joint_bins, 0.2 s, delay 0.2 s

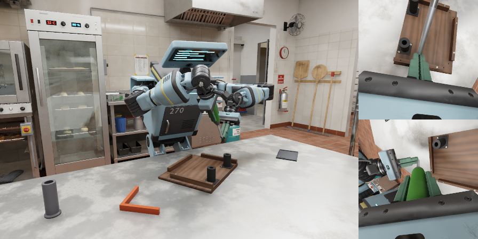R joints 113 26 -61 71 114 -100 18, 553 -93 258, -32 55 -77, 45 -63 -63, 33. L joints 119 35 -95 118 67 -49 -149, 496 2 142, 32 -56 -76, -86 -50 1, 2. Torso joints 363. Base. Camera 1323 -665 421, -87 45 -19, 46 89 -1

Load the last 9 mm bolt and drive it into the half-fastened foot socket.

128 128 128 128 128 128 128 55 128 128 128 128 128 128 128 27 128 128 128 128
